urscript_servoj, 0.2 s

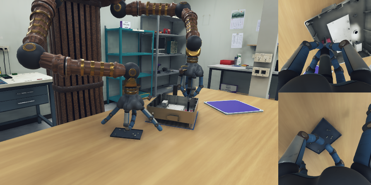R joints 45 49 -102 96 48 -85 118, 595 -118 795, 0 -1 -100, 50 -87 1, 10, tips 0 -15 163, 146 0 157, 0 15 163, -144 0 160. L joints 39 91 -122 92 90 -58 98, 700 244 925, 0 0 -100, -71 -71 0, 23, tips 0 21 177, 19 0 177, 1 -22 178, -24 1 179. Torso joints 466. Base. Camera 1220 -706 1198, -67 70 -25, 72 70 1
servoj([0.7796, 0.8633, -1.7828, 1.6769, 0.8346, -1.4810, 2.0596]) # right
rq_move(242) # right
set_thumb([0.000, -0.015, 0.163]) # right
set_index([0.146, 0.000, 0.157]) # right
set_middle([0.000, 0.015, 0.163]) # right
set_ring([-0.144, 0.000, 0.160]) # right
servoj([0.6820, 1.5935, -2.1317, 1.6102, 1.5663, -1.0112, 1.7134]) # left
rq_move(225) # left
set_thumb([0.000, 0.021, 0.177]) # left
set_index([0.019, 0.000, 0.177]) # left
set_middle([0.001, -0.022, 0.178]) # left
set_ring([-0.024, 0.001, 0.179]) # left
set_torso([0.466])
set_base([0.000, 0.000, 0.0000])

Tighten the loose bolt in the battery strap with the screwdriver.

rq_move(241) # right
set_index([0.145, 0.000, 0.158]) # right
set_middle([0.000, 0.014, 0.163]) # right
set_ring([-0.147, 0.000, 0.157]) # right
servoj([0.6732, 1.6043, -2.1527, 1.6115, 1.5645, -0.9933, 1.7241]) # left
rq_move(244) # left
set_thumb([0.000, -0.002, 0.162]) # left
set_index([-0.013, 0.000, 0.154]) # left
set_middle([-0.001, 0.011, 0.154]) # left
set_ring([0.013, 0.000, 0.153]) # left
set_base([0.000, 0.000, 0.0004])
